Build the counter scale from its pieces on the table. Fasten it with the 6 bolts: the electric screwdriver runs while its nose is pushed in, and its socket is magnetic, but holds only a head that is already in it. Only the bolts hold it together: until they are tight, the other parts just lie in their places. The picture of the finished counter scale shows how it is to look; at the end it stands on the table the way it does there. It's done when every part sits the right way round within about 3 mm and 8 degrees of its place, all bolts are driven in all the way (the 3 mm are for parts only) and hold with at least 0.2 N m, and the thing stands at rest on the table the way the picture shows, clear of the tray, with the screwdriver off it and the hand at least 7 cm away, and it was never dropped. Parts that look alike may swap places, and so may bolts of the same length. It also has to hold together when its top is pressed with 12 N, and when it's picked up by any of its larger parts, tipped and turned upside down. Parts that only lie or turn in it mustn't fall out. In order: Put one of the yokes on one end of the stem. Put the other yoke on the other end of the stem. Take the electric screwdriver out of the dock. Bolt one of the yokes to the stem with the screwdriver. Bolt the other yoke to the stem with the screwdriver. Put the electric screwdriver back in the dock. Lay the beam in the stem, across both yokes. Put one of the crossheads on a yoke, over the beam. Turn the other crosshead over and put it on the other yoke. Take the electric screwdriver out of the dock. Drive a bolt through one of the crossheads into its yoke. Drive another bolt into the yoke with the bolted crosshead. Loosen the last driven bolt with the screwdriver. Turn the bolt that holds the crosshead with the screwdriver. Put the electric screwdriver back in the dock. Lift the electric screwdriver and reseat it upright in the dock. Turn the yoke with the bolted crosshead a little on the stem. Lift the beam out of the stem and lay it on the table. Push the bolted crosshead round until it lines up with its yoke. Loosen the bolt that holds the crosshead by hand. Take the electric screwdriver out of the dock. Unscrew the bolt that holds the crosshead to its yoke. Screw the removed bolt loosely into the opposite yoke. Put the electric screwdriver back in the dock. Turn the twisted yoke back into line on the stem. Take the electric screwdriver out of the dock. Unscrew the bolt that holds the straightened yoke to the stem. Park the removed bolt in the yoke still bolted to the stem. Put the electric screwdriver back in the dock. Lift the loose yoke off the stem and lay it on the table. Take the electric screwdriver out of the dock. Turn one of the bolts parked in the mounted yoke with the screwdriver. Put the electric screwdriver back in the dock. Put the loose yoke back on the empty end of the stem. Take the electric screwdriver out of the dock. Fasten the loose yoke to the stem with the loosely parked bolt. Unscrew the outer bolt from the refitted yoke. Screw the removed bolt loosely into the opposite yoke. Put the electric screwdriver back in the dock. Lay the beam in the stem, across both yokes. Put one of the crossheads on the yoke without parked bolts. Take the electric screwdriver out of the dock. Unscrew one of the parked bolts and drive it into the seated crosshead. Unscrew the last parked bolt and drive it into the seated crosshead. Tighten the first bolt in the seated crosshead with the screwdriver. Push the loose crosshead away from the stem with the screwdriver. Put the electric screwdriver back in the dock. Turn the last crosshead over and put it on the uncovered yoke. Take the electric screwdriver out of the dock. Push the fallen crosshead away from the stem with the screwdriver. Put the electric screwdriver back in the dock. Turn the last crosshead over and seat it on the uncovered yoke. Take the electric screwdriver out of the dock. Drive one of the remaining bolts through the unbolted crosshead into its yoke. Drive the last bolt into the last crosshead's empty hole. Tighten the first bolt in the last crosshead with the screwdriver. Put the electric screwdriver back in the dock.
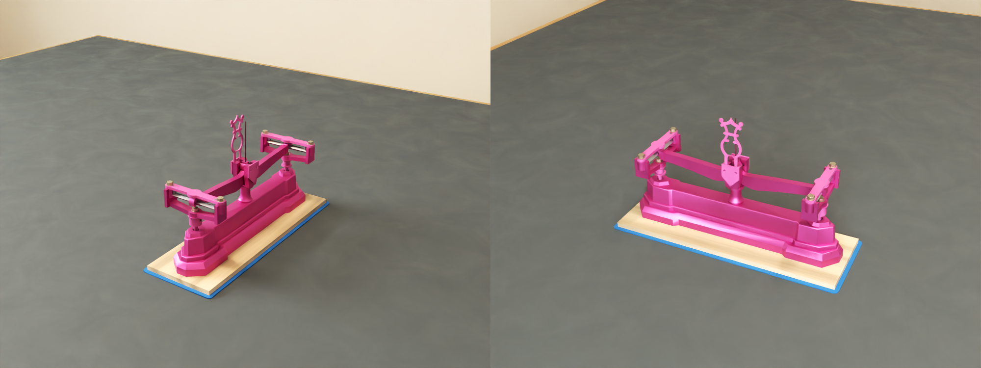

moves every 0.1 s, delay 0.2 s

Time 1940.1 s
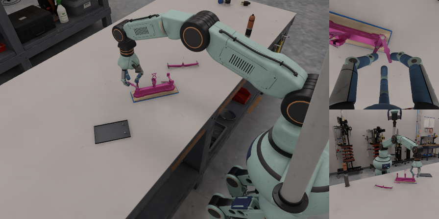C546 R457692475500600499400500493032t500476647i521512647m480512646e526604429

hold
Ri492494497
hold
hold
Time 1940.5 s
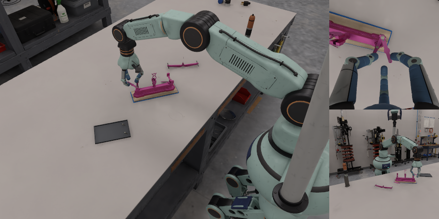C546 R457692475500600499400500493032t500476647i521512647m480512646e526604429

hold
hold
hold
R501500502500501500500
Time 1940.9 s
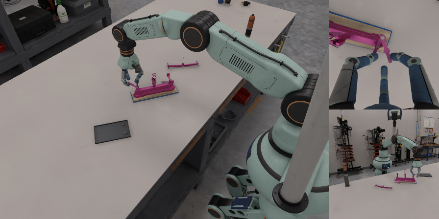C546 R457692475500600499400500493032t500476647i521512647m480512646e526604429

hold
R502500502500501500500
hold
R502500502500501499500i493494496
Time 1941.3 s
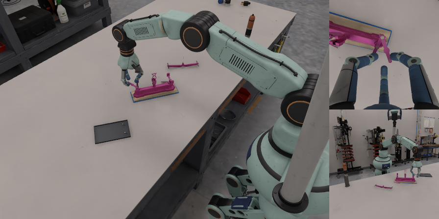C546 R457692475499600499400499494032t500476647i521512647m480512646e526604429

hold
hold
hold
hold
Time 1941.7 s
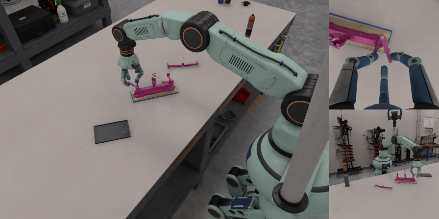C546 R457692475500600499400500495032t500476647i521512646m480512646e526604429

Ri492494497
hold
hold
hold
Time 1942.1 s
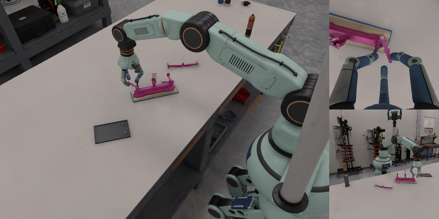C546 R457692475500600499400500495032t500476647i521512646m480512646e526604429

Ri491493496
hold
hold
hold
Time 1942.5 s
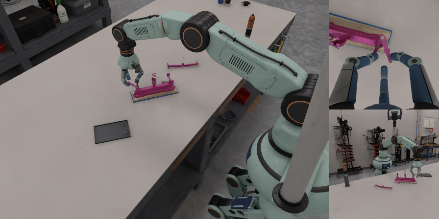C546 R457692475500600499400500495032t500476647i521512647m480512646e526604429

hold
hold
hold
hold
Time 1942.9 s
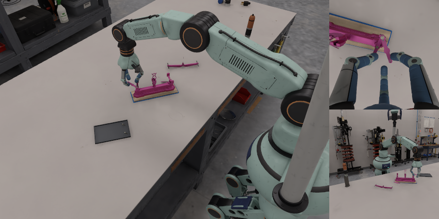C546 R457692475500600499400500495032t500476647i521512647m480512646e526604429

hold
hold
hold
hold
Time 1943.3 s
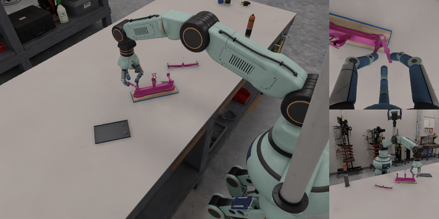C546 R457692475500600499400500495032t500476647i521512647m480512646e526604429

hold
hold
Ri491492496
hold
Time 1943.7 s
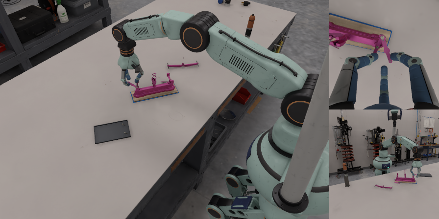C546 R457692475500600499400500495032t500476647i521512647m480512646e526604429

hold
Ri491493496
hold
hold
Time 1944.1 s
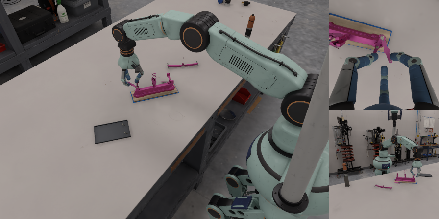C546 R457692475500600499400500495032t500476647i521512647m480512646e526604429

hold
hold
hold
hold
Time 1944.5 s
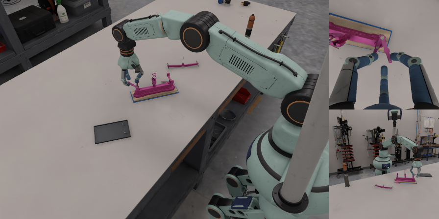C546 R457692475500600499400500495032t500476647i521512646m480512646e526604429

R502499502501501500500
hold
R502500502500501500500
R502500503i490493496
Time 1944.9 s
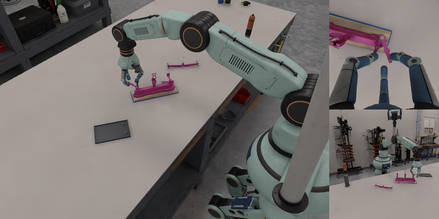C546 R457692475500600500400500496032t500476647i521512647m480512646e526604429

R502500503500501500500
R502500502
hold
hold
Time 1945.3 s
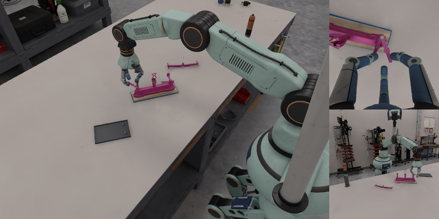C546 R457692475500600500400500497032t500476647i521512647m480512646e526604429

hold
hold
hold
hold
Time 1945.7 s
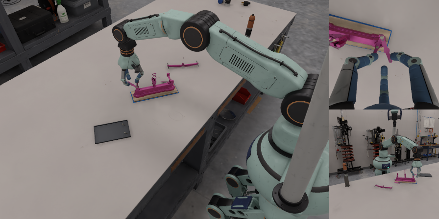C546 R457692475500600500400500498032t500476647i521512647m480512646e527604429

hold
hold
hold
hold
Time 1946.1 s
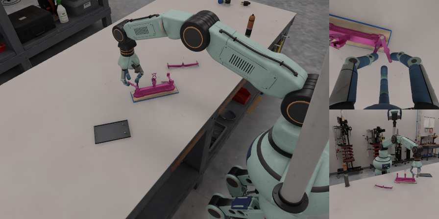C546 R457692475500600500400500498032t500476647i521512647m480512646e527604429

hold
hold
hold
Ri489492495
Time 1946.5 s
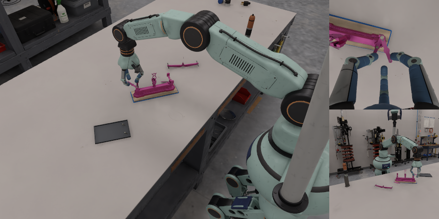C546 R457692475500600500400500498032t500476647i521512647m480512646e527604429

hold
hold
hold
hold
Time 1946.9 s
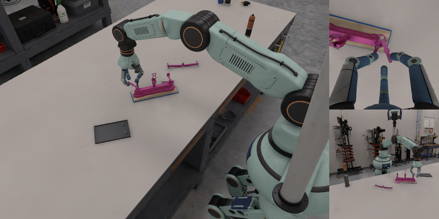C546 R457692475500600500400500498032t500476647i521512647m480512646e527604429

hold
hold
hold
hold
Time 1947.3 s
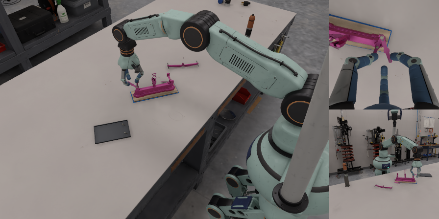C546 R457692475500600500400500498032t500476647i521512647m480512646e527604429

Ri489493495
hold
hold
hold
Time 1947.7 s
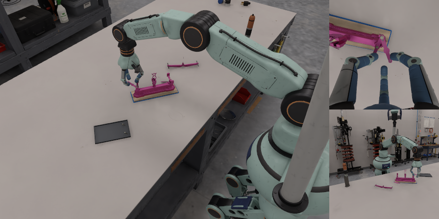C546 R457692475500600500400500498032t500476647i521512647m480512646e527604429

hold
hold
hold
hold
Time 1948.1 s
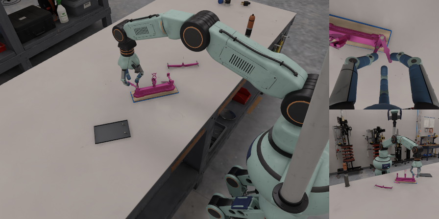C546 R457692475500600500400500498032t500476647i521512647m480512646e527604429

hold
R502499502i490493495
R503499502500501500500
hold
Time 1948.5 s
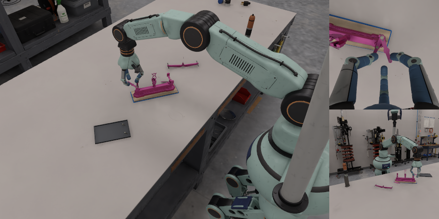C546 R457692475500600500400500498032t500476647i521512647m480512646e527604429

R502500503500501500500
Ri490492495
R502500502500501500500
hold
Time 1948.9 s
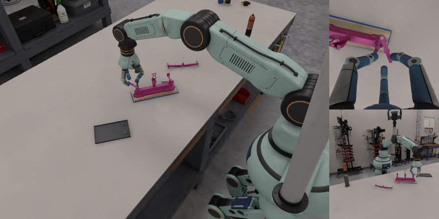C546 R457692475500600499400500499032t500476647i521513647m480512646e527603429

Ri490492495
hold
hold
hold
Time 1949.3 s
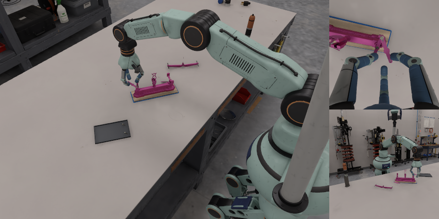C546 R457692475499600499400499500032t500476647i521512647m480512646e527603429

hold
hold
hold
hold
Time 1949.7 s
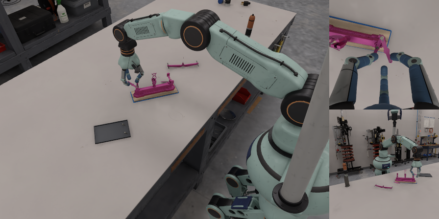C546 R457692475499600499400499500032t500476647i521512647m480512646e527603429

hold
Ri490491495
hold
hold
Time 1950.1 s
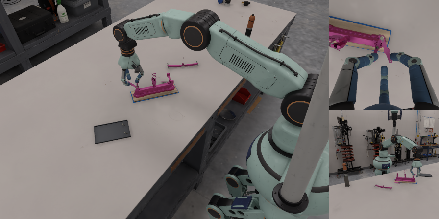C546 R457692475499600499400499500032t500476647i521512647m480512646e527603429

hold
hold
hold
hold
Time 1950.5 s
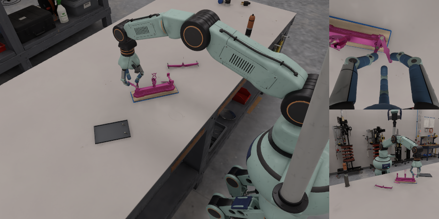C546 R457692475499600499400499500032t500476647i521512647m480512646e527603429

hold
hold
hold
hold
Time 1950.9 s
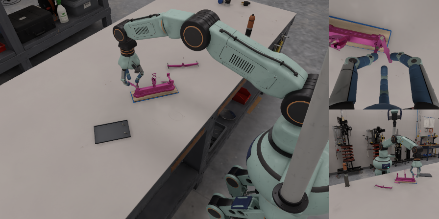C546 R457692475499600499400499500032t500476647i521512647m480512646e527603429

hold
hold
hold
hold
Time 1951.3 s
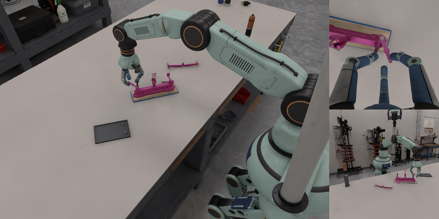C546 R457692475499600499400499500032t500476647i521512647m480512646e527603429

Ri490492495
hold
hold
hold
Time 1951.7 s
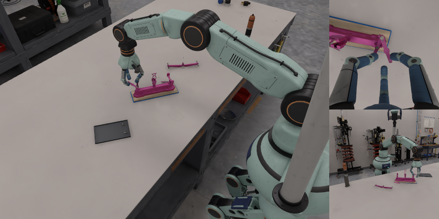C546 R457692475499600499400499500032t500476647i521512647m480512646e527603429

hold
hold
hold
hold
